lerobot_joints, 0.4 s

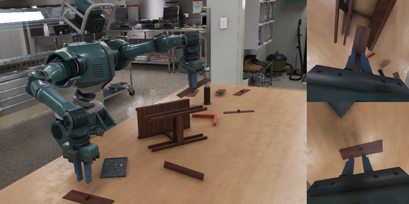R joints 94 59 -114 46 -74 78 -111, 501 -582 74, -1 0 -100, 99 10 -1, 24. L joints 103 0 -95 38 -82 103 -85, 591 61 244, -2 12 -99, -84 53 8, 17. Torso joints 322. Base. Camera 1186 -1207 595, -52 80 -29, 85 53 -5
{"right_j1.pos": 94.4, "right_j2.pos": 59.3, "right_j3.pos": -113.6, "right_j4.pos": 46.1, "right_j5.pos": -74.3, "right_j6.pos": 77.9, "right_j7.pos": -111.3, "right_grip.pos": 22, "left_j1.pos": 103.4, "left_j2.pos": -0.5, "left_j3.pos": -94.9, "left_j4.pos": 38.1, "left_j5.pos": -82.3, "left_j6.pos": 102.9, "left_j7.pos": -84.5, "left_grip.pos": 15, "t1.pos": 321.9, "forward.pos": 0.0, "left.pos": 0.0, "turn_left.pos": 0.0}

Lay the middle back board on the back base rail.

{"right_j1.pos": 94.2, "right_j2.pos": 59.1, "right_j3.pos": -113.6, "right_j4.pos": 46.0, "right_j5.pos": -74.3, "right_j6.pos": 77.5, "right_j7.pos": -111.3, "right_grip.pos": 22, "left_j1.pos": 101.7, "left_j2.pos": -7.1, "left_j3.pos": -92.8, "left_j4.pos": 34.9, "left_j5.pos": -80.9, "left_j6.pos": 107.0, "left_j7.pos": -122.6, "left_grip.pos": 0, "t1.pos": 321.9, "forward.pos": -0.1, "left.pos": 0.0, "turn_left.pos": 0.0}
